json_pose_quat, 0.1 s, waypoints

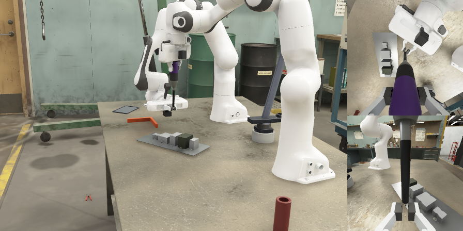R 388 -167 885, -17 98 0, 98 17 0, 9. L 384 -153 1078, 1 -1 -100, -75 -66 0, 37. Camera 793 1525 1346, -23 -93 -27, -97 23 1
{"right": {"position": [0.388, -0.167, 0.885], "rotation": [0.541, -0.454, -0.543, -0.455], "gripper": 0.009}, "left": {"position": [0.384, -0.153, 1.078], "rotation": [0.002, 0.911, -0.413, 0.004], "gripper": 0.037}}

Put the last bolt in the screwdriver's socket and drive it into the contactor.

{"right": {"position": [0.391, -0.187, 0.885], "rotation": [0.541, -0.453, -0.542, -0.456]}, "left": {"position": [0.384, -0.155, 1.099], "rotation": [-0.001, 0.911, -0.413, 0.002], "gripper": 0.000}}
